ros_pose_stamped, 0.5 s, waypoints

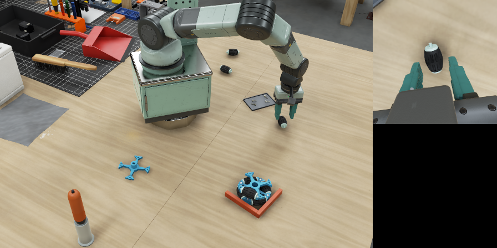R 181 391 53, 0 0 -100, 20 98 0, 44. Camera 1254 -290 1082, -72 20 -66, 27 96 0
pose: {position: {x: 0.1814, y: 0.3909, z: 0.0525}, orientation: {x: 0.102, y: 0.995, z: -0.001, w: 0.001}}
gripper: {position: 0.0442}

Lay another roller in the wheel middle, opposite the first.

pose: {position: {x: 0.1800, y: 0.3886, z: 0.0279}, orientation: {x: 0.092, y: 0.996, z: 0.001, w: 0.001}}
